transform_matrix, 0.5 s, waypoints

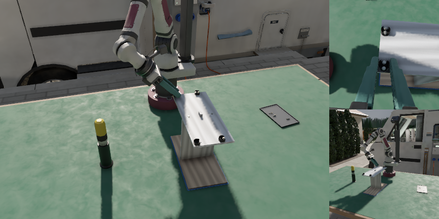R 272 -39 214, 4 69 -72, 100 -8 -2, 19. Camera 1079 -308 745, -78 22 -58, 27 96 0
matrix: 0.072 0.997 0.040 0.272 0.719 -0.080 0.690 -0.039 0.691 -0.021 -0.722 0.214; gripper: 0.019

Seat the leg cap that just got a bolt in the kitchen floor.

matrix: 0.063 0.997 0.049 0.272 0.721 -0.080 0.688 -0.039 0.690 -0.008 -0.724 0.214; gripper: 0.017
